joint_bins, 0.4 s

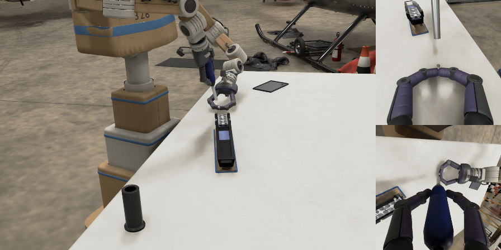R joints 91 30 -98 97 -55 13 60, 400 -87 163, -5 50 -86, -14 85 50, 26, tips 0 -22 146, 0 21 146. L joints 32 23 -57 75 -40 4 113, 385 0 12, 15 -86 -49, -98 -18 0, 0, tips 0 6 129, 0 -5 130. Torso joints 507. Base. Camera 1105 -1340 558, -51 78 -37, 85 52 -6

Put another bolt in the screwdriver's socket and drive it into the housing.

119 117 121 122 138 119 129 22 128 128 128 128 128 128 130 130 125 132 130 127 132 0 128 128 128 128 128 128 122 128 128 128
